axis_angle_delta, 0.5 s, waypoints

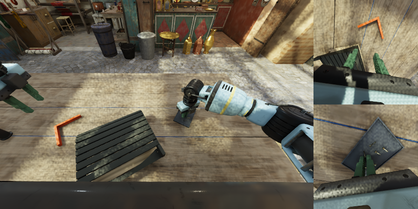R 547 -164 15, 0 0 -100, 42 -91 0, 7. L 434 438 256, 0 0 -100, 100 6 0, 46. Base. Head 0 50. Camera 194 0 537, 64 0 -77, 0 -100 0

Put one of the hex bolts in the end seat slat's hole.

right position: -0.1 0.0 1.7; gripper: 0.0
left position: 0.0 0.0 0.0
head: -0.1 0.0
